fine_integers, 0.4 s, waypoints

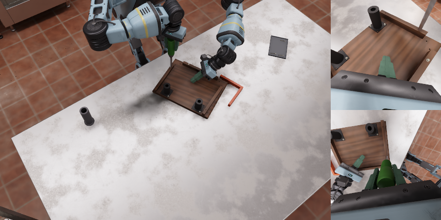R 423 -148 969, -1 0 -100, -87 -50 1, 36. L 543 -93 792, -24 -69 -69, -81 53 -25, 0. Base. Camera 1117 -696 1961, -39 29 -88, 59 81 1
42347,-14769,96865,27126,-15762,-196,3630,54327,-9329,79192,10570,-22308,7591,0,0,0,0

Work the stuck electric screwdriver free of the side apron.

42764,-14351,96790,29176,-11559,-182,3583,54187,-9060,77415,10701,-22477,7253,22,2,5,2
